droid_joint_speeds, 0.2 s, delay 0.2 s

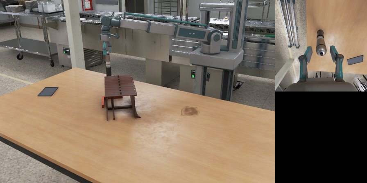R joints 45 102 186 186 1 -101 36, 629 -573 224, 1 0 -100, 99 16 1, 56. Torso joints 555. Base. Camera 2148 689 763, -76 -51 -40, -54 84 -3

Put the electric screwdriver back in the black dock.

[0.00, 0.03, 0.004, 0.004, 0.00, -0.03, 0.00, 0.42, 0.000, 0.000, 0.000, 0.00]
